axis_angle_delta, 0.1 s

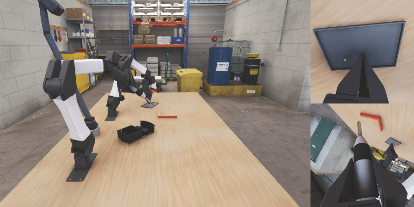R 264 13 256, 58 64 -50, -77 23 -60, 36. L 323 545 24, -3 2 -100, -68 -73 1, 2. Camera 368 -1014 498, 0 96 -30, 100 -1 -1

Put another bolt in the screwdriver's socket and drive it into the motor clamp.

right position: 0.0 0.0 0.0; rotation: 0.55 0.34 -0.76 0.1; gripper: 2.6
left position: 0.0 0.1 -0.3; rotation: 0.06 0.02 1.00 4.1; gripper: 0.0
